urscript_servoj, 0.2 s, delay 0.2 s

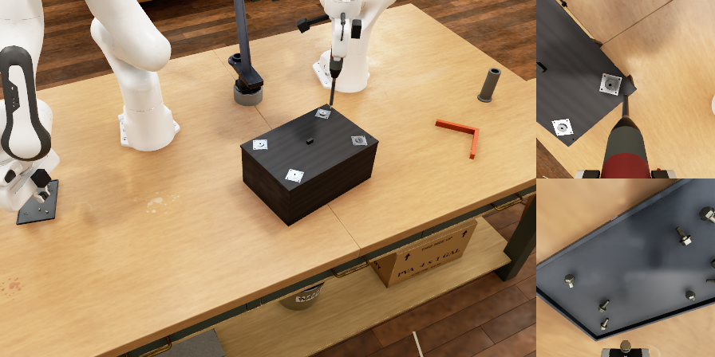R joints -65 14 1 153 36 23 34, 232 -695 48, 17 20 -97, -75 66 0, 2. L joints 12 -38 27 152 19 65 -94, 325 122 327, 0 -1 -100, -86 51 0, 35. Camera 1279 -528 998, -64 30 -71, 43 91 0
servoj([-1.1287, 0.2427, 0.0249, 2.6643, 0.6305, 0.4094, 0.5851]) # right
rq_move(248) # right
servoj([0.2156, -0.6714, 0.4716, 2.6470, 0.3342, 1.1286, -1.6464]) # left
rq_move(142) # left

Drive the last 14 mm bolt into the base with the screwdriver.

servoj([-1.1098, 0.1900, 0.0278, 2.6681, 0.5796, 0.4633, 0.5641]) # right
rq_move(245) # right
servoj([0.2157, -0.6715, 0.4700, 2.6447, 0.3347, 1.1321, -1.6468]) # left
rq_move(254) # left
